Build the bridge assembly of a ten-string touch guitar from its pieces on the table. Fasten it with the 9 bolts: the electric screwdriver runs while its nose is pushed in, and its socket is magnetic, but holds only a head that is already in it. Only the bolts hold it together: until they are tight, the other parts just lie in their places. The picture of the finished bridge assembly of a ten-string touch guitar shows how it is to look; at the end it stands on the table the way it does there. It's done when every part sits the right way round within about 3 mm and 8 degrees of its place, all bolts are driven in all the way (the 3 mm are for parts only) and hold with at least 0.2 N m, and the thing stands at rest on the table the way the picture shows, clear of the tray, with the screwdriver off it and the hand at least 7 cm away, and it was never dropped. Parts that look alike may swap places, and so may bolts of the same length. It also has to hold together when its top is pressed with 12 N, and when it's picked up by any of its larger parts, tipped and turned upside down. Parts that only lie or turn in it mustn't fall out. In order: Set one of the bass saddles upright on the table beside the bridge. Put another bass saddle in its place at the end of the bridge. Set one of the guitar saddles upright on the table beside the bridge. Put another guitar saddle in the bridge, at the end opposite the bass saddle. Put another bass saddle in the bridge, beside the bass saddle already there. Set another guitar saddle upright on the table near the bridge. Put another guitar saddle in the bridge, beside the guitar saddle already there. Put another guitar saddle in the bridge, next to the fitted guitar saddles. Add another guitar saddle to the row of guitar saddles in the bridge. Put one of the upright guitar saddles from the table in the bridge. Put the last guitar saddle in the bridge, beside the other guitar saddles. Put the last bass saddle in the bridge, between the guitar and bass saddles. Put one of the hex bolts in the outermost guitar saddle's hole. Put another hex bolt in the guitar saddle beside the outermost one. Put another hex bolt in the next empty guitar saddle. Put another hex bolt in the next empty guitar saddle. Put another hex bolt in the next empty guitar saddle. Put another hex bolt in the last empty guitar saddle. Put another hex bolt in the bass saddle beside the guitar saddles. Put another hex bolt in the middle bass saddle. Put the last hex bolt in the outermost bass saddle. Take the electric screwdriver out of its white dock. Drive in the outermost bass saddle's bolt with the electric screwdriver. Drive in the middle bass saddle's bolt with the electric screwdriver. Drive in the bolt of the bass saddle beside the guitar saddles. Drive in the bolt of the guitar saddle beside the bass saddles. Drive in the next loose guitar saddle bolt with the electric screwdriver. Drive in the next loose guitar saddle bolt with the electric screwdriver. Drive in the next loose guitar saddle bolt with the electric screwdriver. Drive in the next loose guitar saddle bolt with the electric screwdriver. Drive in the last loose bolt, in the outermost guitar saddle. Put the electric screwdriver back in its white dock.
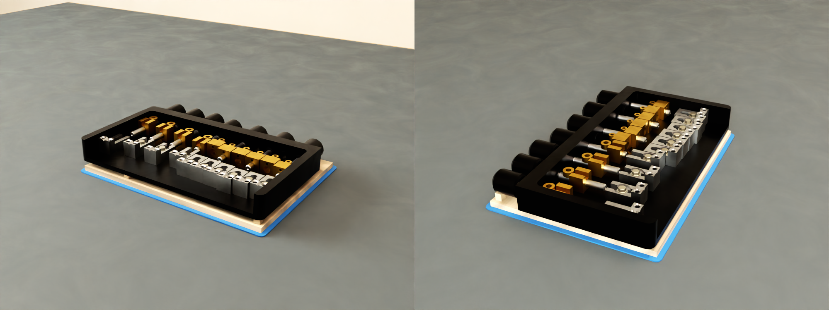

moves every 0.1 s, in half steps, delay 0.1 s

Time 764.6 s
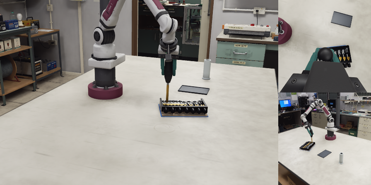C520 R535598582507588547599501483036

R500506500
hold
hold
hold
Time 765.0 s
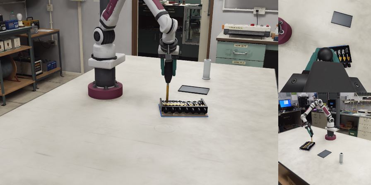C520 R535598582507588547599501483036

hold
hold
hold
hold
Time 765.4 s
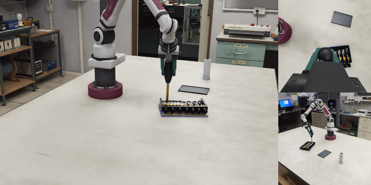C520 R535598582507588547599501483036

R500506500
hold
hold
hold
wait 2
